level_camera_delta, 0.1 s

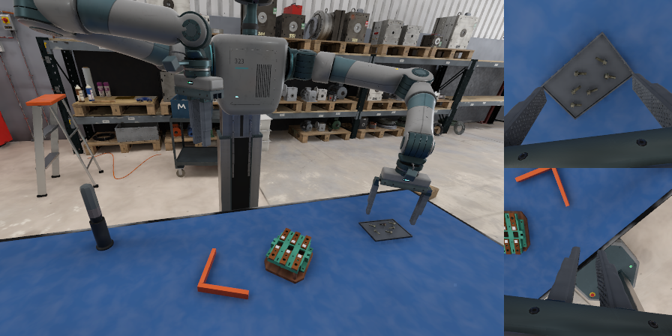R -131 212 600, 0 100 0, -82 0 58, 24. L 500 478 642, 0 100 0, -93 0 36, 127. Base. Camera 551, 2 44 90, 100 -4 0

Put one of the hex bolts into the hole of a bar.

R500500500 L500500500500498500500 B500500500
